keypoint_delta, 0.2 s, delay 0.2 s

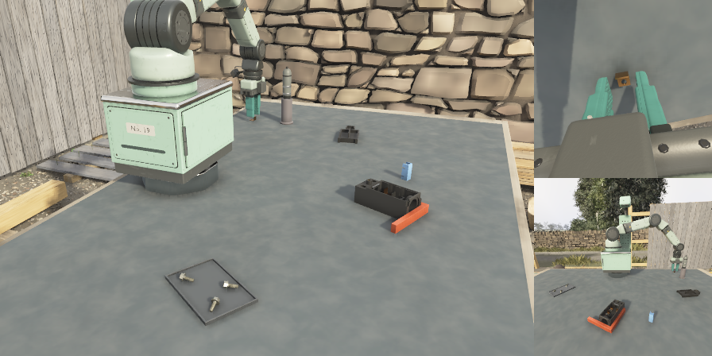R -54 445 1631, -1 100 0, -49 0 -87, 29. Camera 476, 0 40 92, 100 1 0

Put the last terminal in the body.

R499517499500500501500501501
